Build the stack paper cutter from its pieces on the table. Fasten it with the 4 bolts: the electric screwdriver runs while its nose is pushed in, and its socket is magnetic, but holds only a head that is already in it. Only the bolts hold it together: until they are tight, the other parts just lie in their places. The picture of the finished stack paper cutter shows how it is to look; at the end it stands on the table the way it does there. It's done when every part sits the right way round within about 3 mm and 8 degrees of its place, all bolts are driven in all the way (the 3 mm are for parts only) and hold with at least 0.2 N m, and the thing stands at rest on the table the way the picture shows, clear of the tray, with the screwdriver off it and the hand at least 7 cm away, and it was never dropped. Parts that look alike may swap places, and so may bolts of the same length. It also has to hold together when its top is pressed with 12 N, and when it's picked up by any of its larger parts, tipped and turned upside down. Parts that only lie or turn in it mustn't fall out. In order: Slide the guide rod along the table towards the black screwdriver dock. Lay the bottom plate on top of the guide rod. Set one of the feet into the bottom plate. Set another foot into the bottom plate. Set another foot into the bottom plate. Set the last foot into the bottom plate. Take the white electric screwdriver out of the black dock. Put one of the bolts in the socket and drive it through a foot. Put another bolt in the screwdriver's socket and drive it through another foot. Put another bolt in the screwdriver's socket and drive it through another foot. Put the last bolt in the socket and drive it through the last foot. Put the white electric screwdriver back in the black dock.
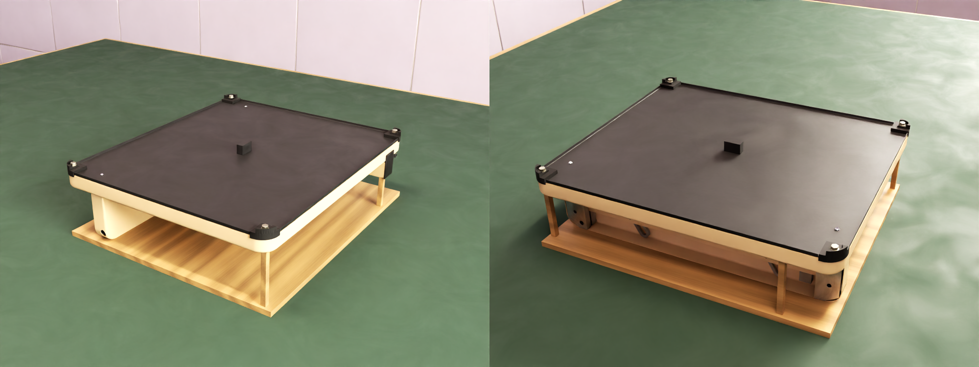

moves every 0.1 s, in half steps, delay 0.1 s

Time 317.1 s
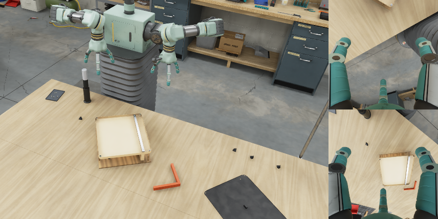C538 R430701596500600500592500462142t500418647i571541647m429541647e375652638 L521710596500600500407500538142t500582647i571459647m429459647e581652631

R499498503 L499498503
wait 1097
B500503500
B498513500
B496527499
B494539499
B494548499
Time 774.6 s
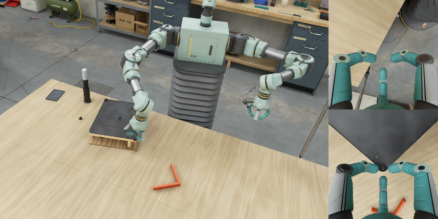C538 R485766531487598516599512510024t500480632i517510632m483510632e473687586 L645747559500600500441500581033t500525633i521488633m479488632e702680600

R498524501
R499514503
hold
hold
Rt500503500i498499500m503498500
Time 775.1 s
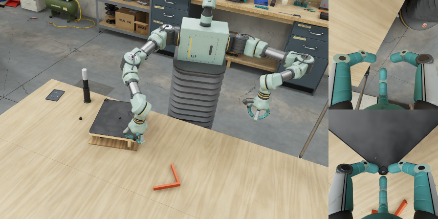C538 R485770531489598516599510509024t500480632i517510632m483510632e473689587 L645747559500600500441500581033t500525633i521488633m479488632e702680600

Rt500505500i496498500m504498500
Rm504498500
Rt500504500i496498500m504498500
Rt500504500i496498500m504497500
Ri496498500m504497500
Rt500504500i496498500m500499500
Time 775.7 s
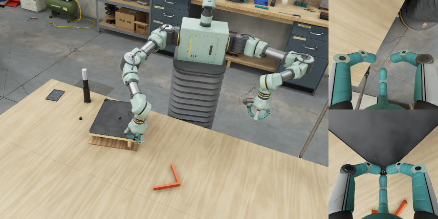C538 R485770531489598515599510509011t500487632i512507632m488507633e473689587 L645747559500600500441500581033t500525633i521488633m479488632e702680600

Rt500504500i496498500m499501499
Rt500504500i496498500
Rt500504500i498499500m499501500
Rt500500499i499499499m502499499
hold
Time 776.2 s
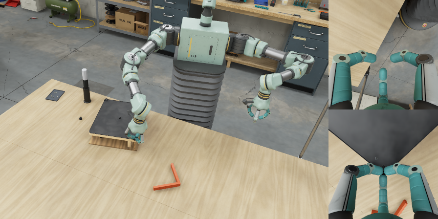C538 R485769531489598515599510509006t500492633i509506633m488507632e473689587 L645747559500600500441500581033t500525633i521488633m479488632e702680600

hold
R500498504500498500500
R501496506500496500500
R501496506500494500500
R503496505500492500500
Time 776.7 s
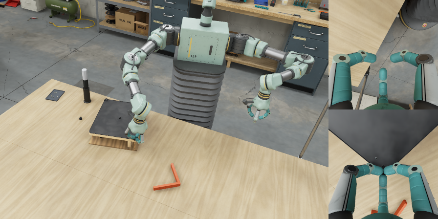C538 R485770531489598515599510510007t500490632i509505632m488506632e473689587 L645747559500600500441500581033t500525633i521488633m479488632e702680600

R501496506
hold
R496498506
R496498506
hold
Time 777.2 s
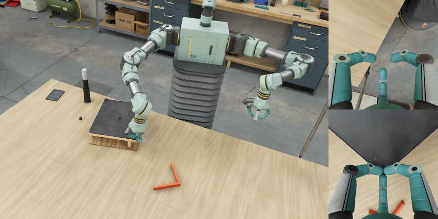C538 R485769531488598515599510513007t500490632i509505632m488506632e472689587 L645747559500600500441500581033t500525633i521488633m479488632e702680600

hold
hold
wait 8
Rt500497501i502502500m500501500
Rt500492501i506504500m497502500
Rt500490501i509505501m495503501
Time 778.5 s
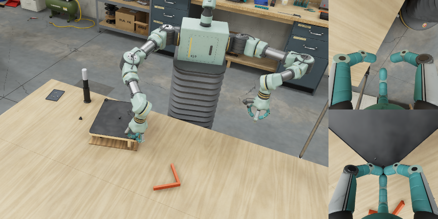C538 R485769532488598515599510513008t500489632i509505632m487507632e472689587 L645747559500600500441500581033t500525633i521488633m479488632e702680600

Rm495503500
Rm497502500
hold
hold
R499494503
R499484503
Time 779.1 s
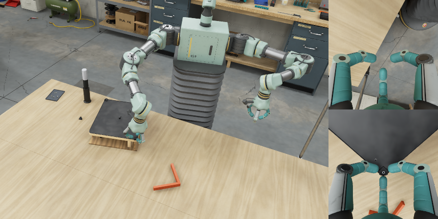C538 R485769532488598515599510513024t500480633i517510633m483510632e472689587 L645747559500600500441500581033t500525633i521488633m479488632e702680600

R499470503
R501456502
R501448502
R499450503
R500458504
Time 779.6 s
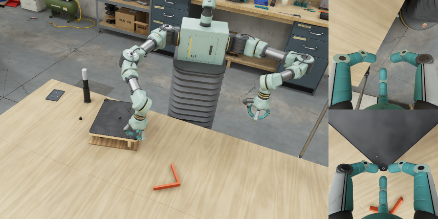C538 R485763532488598515599510514024t500480633i518510633m483510632e471684588 L645747559500600500441500581033t500525633i521488633m479488632e702680600

R498472505
hold
R499492503
hold
hold
hold
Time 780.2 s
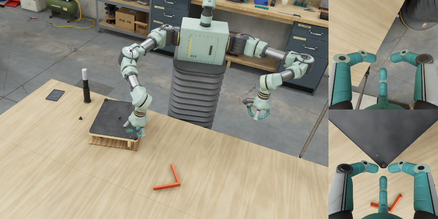C538 R485759532488598515599510513024t500480633i518510633m483510632e470682588 L645747559500600500441500581033t500525633i521488633m479488632e702680600

hold
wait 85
B499493495
B496480484
B493465471
B490453462
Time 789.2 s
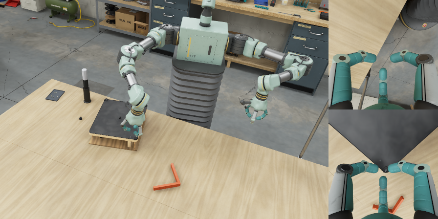C538 R474759537488598516599511510024t500480633i518510633m483510632e460682595 L636748558499600501445499583033t500525633i521488633m479488632e692680597

B488445456
B488444456
B489451461
B492463470
B495479482
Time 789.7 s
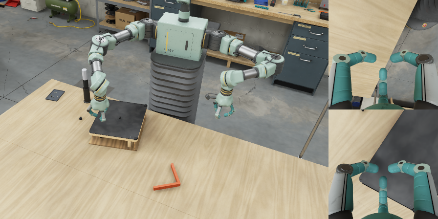C538 R429760563492598517600509495024t500480633i518510633m483510632e426682620 L592746561501600500457500590033t500525633i521488633m479488632e657680591

B499490491
B500486488
B501471477
B500456465
B500446458
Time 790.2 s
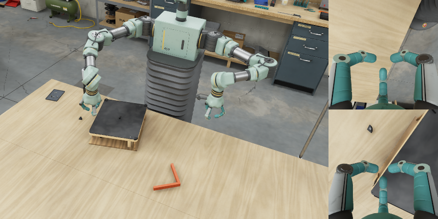C538 R414759573491598518599511489024t500480633i518510633m483510632e411682633 L576748560499600501463499593033t500525633i521488633m479488632e638680587

B499443456
B499447459
B499458467
B500473478
B500488489
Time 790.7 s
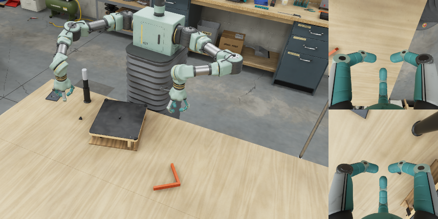C538 R375760602495598518597509476024t500480633i518510633m483510632e383682658 L534747567501600500476500597033t500525633i521488633m479488632e604680584

B502489489
B505477480
B508461467
B510450457
B511444453
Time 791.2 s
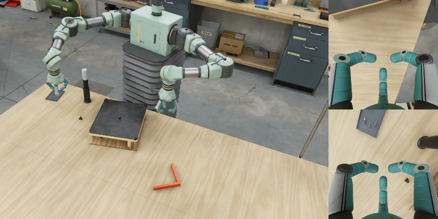C538 R355759617496598519594510467024t500480633i518510633m483510632e367683674 L511748569499600501484499599033t500525633i521488633m479488632e578680580

L495494509499500498500 B510446455
B508455462
B506469473
B503485486
B503490490
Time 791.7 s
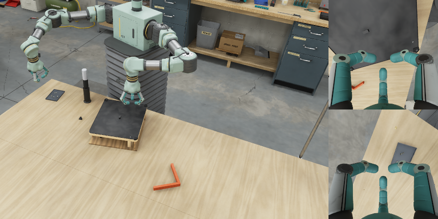C538 R326760644499598519590509457024t500480633i518510633m483510632e346682698 L475747578501600500496500600033t500525633i521488633m479488632e547680580

B508481481
B515465467
B519453456
B521447451
B520448451
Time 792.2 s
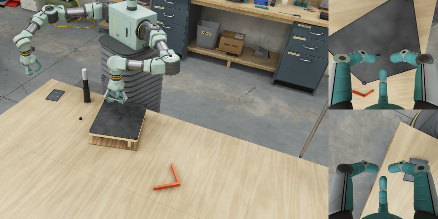C538 R302760668501598519584510446024t500480633i518510633m483510632e328683720 L442747585501600500508499600033t500525633i521488633m479488632e511680578

B517456459
B512470471
L521500493 B506487486
hold
hold
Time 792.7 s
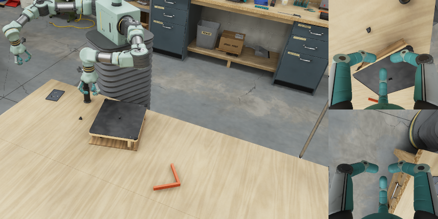C538 R286759688503598519579509439024t500480633i518510633m483510632e316682738 L418747593501600500517500599033t500525633i521488633m479488632e488680581

hold
hold
hold
hold
hold
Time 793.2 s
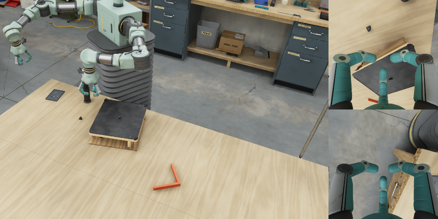C538 R286760688503598519579509439024t500480633i518510633m483510632e316682737 L418747593501600500517500599033t500525633i521488633m479488632e487680581

hold
hold
hold
hold
hold
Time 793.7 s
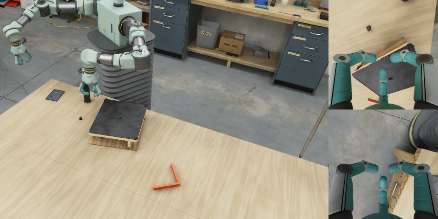C538 R286759687503598519579510439024t500480633i518510633m483510632e316682737 L419747592500600500517500599033t500525633i521488633m479488632e487680581

hold
hold
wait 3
L501494502500502500500
L496484502500508500500
L492480502500518500500
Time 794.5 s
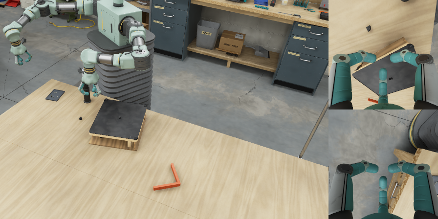C538 R286759688503598519579510439024t500480633i518510633m483510632e316682737 L419747592500600500517500599033t500525633i521488633m479488632e487680581

L475504498500538500500
L460540494500558500500
L444578488500574500500
L436604485500580500500
L433618483498582501500
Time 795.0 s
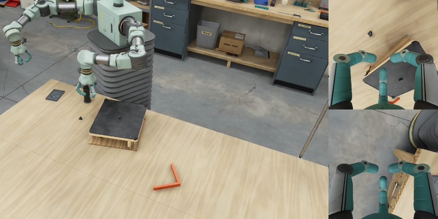C538 R286759688503598519579510439024t500480633i518510633m483510632e316682737 L412753591501600501546499589033t500525633i521488633m479488632e479682580

L435622484499582503500
L445612486499574503500
L457598489499564503500
L473578495498546501500
L484558499498528501500
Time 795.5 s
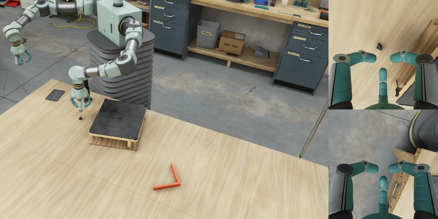C538 R286759687503598519579510439024t500480633i518510633m483510632e316682737 L401774588501600501582499557033t500525633i521488633m479488632e466691580

L494536501
L498518501500506500500
hold
hold
hold
